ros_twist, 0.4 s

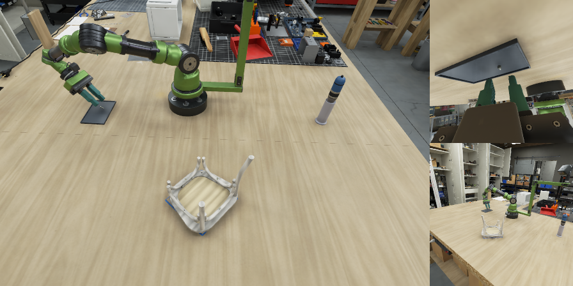R 52 -367 43, 24 66 -71, -94 34 0, 27. Camera 835 110 656, -68 1 -73, -2 100 3

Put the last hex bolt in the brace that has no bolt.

twist: {linear: {x: 0.001, y: 0.002, z: -0.007}, angular: {x: 0.00, y: 0.00, z: 0.00}}
gripper: {position: 0.026}
